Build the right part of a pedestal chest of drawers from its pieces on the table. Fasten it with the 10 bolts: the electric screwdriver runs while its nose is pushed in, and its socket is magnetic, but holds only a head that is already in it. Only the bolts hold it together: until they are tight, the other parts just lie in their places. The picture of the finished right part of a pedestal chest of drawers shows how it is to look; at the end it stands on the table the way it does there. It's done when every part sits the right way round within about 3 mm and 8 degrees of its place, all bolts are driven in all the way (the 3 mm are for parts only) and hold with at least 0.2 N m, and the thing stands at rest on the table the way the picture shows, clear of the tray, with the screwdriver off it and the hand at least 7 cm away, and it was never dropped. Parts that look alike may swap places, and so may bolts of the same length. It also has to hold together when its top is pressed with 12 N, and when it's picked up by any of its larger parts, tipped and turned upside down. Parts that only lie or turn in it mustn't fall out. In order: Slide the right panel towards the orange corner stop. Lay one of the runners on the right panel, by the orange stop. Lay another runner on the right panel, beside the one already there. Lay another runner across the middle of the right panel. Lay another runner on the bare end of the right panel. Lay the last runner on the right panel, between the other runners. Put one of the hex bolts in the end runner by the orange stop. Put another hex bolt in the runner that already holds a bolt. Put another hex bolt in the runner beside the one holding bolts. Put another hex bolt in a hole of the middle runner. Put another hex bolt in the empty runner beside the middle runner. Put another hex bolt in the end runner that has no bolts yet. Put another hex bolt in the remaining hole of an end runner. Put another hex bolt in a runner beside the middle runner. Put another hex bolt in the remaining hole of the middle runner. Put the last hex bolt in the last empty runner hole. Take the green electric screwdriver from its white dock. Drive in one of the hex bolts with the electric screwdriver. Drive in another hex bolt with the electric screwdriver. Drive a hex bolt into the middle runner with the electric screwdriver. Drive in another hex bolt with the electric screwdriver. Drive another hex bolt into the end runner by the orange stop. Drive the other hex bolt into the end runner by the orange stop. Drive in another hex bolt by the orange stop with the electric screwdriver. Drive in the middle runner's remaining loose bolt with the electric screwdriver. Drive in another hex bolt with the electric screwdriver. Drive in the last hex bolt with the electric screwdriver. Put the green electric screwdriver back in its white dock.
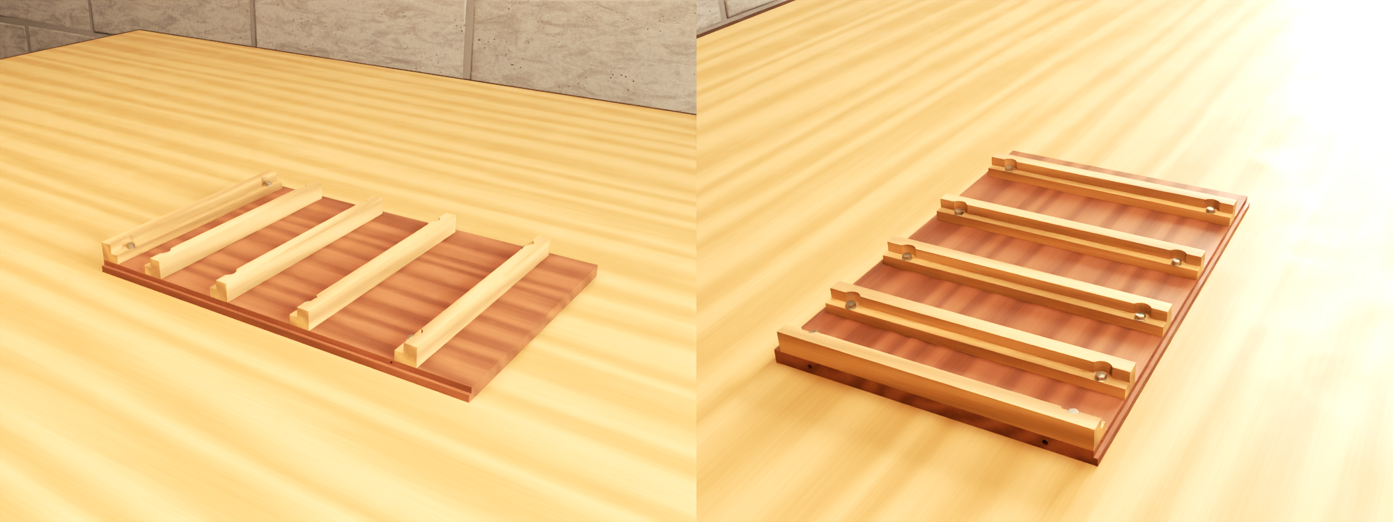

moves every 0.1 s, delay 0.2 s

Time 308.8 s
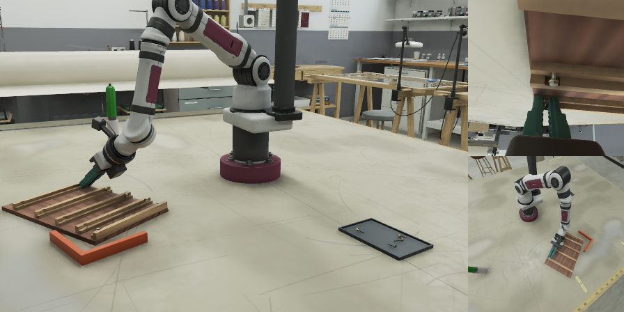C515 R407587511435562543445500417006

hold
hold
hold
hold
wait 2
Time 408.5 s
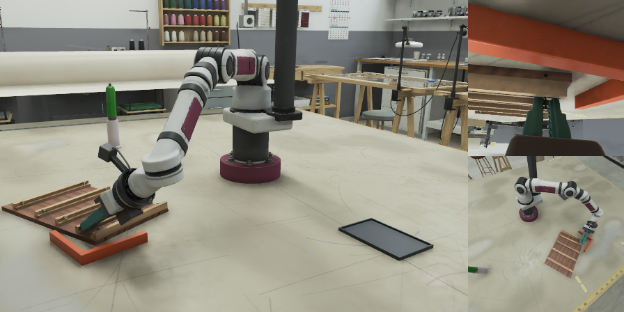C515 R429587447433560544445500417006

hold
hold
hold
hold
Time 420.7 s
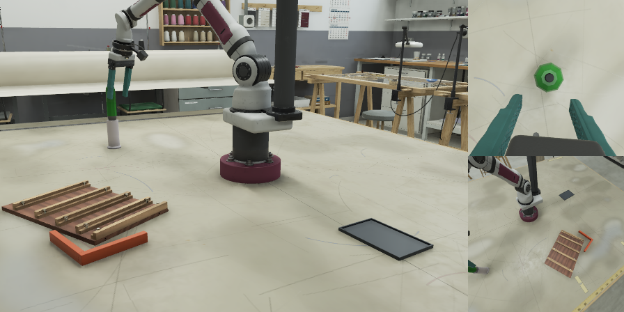C515 R402548619480597513554500584056

R490517506500485500500
R490519508500485500500
R491517507500487501500
R493515505500491501500
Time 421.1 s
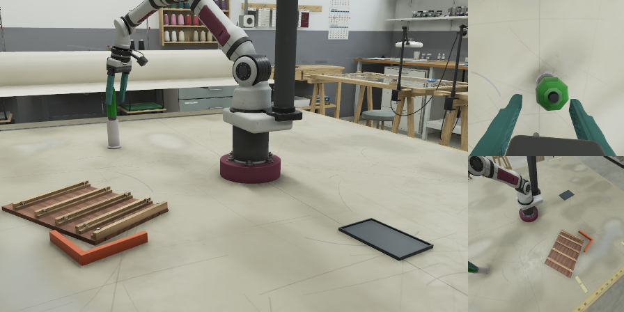C515 R399554621479597509538500593056

R495513503501495501500
R497510501
R498506500500499500500
R499503500
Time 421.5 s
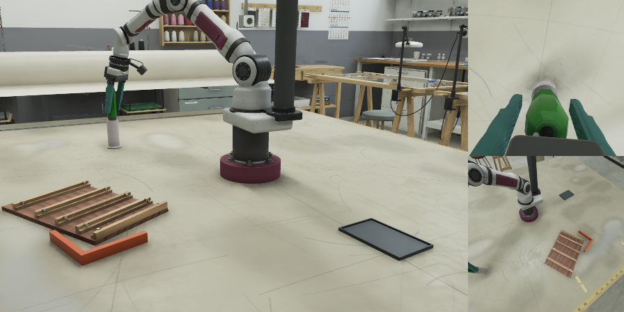C515 R395561624477597506523500597056

hold
hold
R500500500500500501460
R500500500500500501460
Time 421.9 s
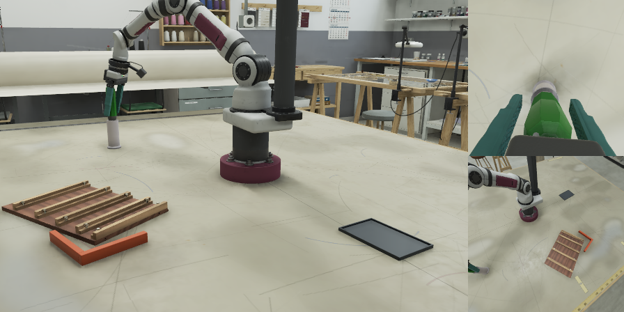C515 R395562624477597505523500597056

R500500500500500500460
R500500500500500500460
R500500500500500500468
hold
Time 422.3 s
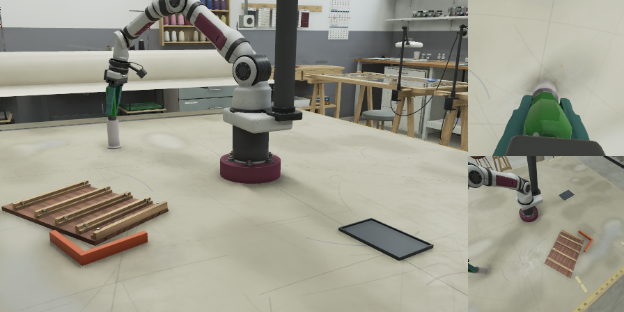C515 R395562624476597505523500597030

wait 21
R500499500
R500495500
R500489500
R499479501500500499500
R499471501
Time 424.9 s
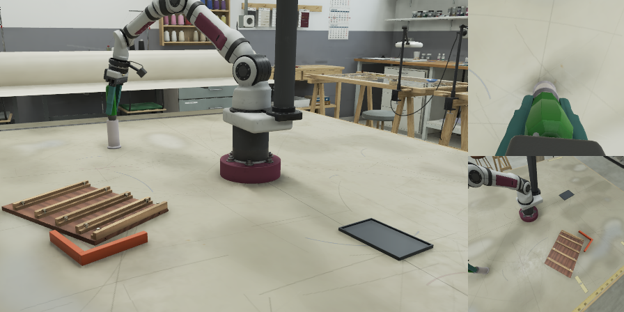C515 R395560624477597505523500597030

R500467499
R501466498
R503465497
R505467493500499500500
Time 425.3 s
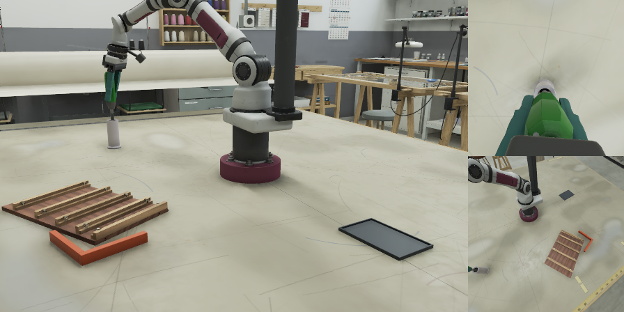C515 R395547624477597506523500597030

R506474486501496499500
R507483477502492498500
R508491466503487497500
R507497457503483496500
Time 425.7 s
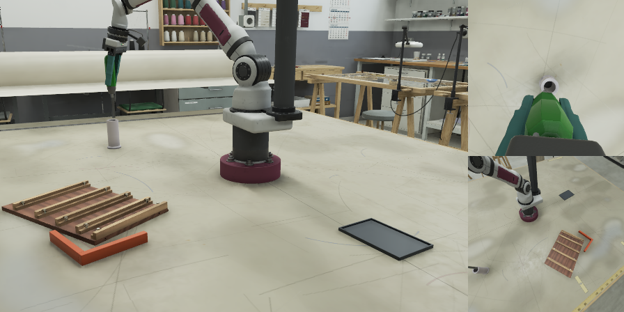C515 R397536619478597506519498598029

R503503452504480495500
R501506450504478495500
R503508449504478496500
R505509449503478496500
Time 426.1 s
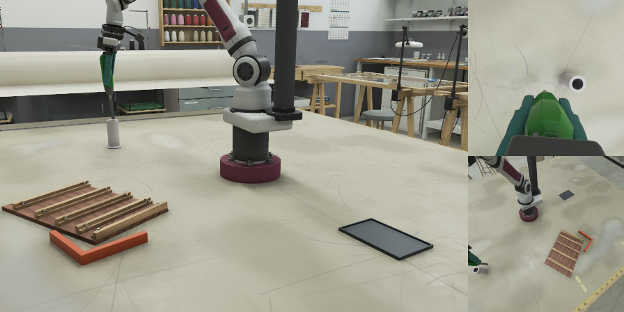C515 R400536598482598508488490599029

R504510448503478495500
R502509447503478495500
R503507447503478495500
R504505448502478495500
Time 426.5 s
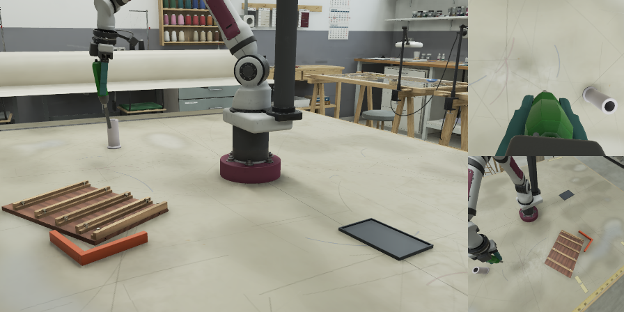C515 R401540578485599509460486591029

R503506449502478495500
R502508450502478495500
R503509450502478495500
R503509448501478495500
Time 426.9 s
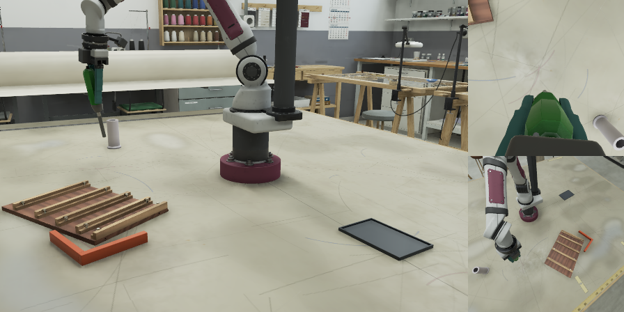C515 R403543553490599510429486569029

R502509447501478495500
R501509447501478495500
R502508446501478495500
R503508445500478495500
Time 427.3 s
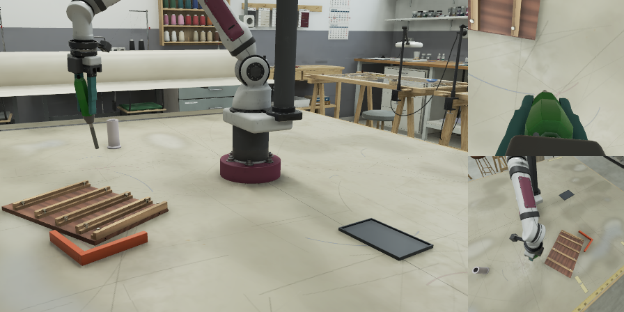C515 R404547534494599511412490546029

R504508447500478496500
R505509452500480496500
R505509459500483496500
R504507468499487497500
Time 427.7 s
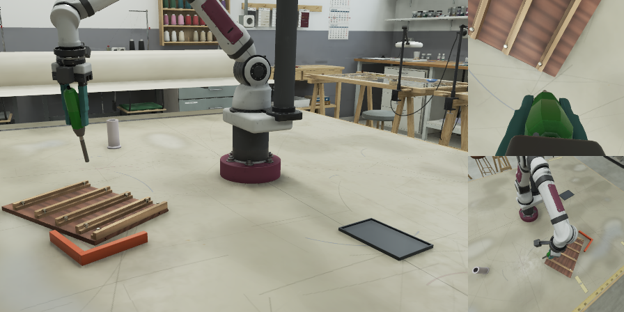C515 R405550511497599512401495515029

R502505480499492498500
R501503490499496499500
R500502496
hold
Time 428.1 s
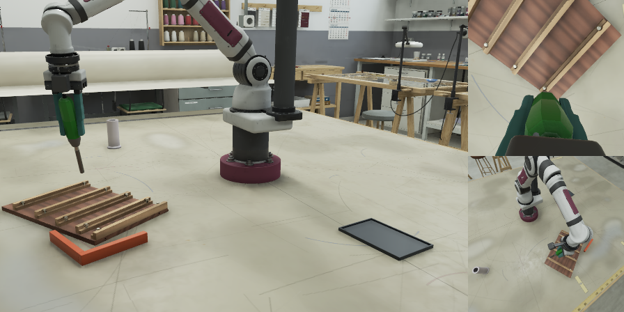C515 R407553499499599512400500498029

R500499500
hold
hold
hold
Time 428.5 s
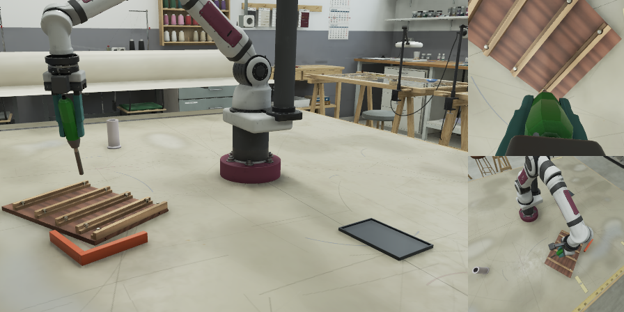C515 R407554499499599511400500498029

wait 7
R500500500
R500501501
R500504503
R500508504
R500510503499500500500
R500509503
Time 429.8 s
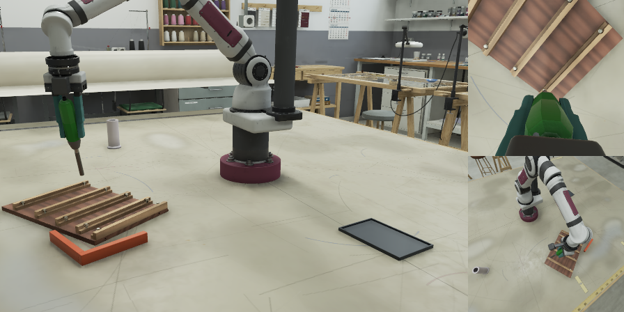C515 R407555500499599511400500498029

R500506503
R500503503
R500501503499500500500
R500500503
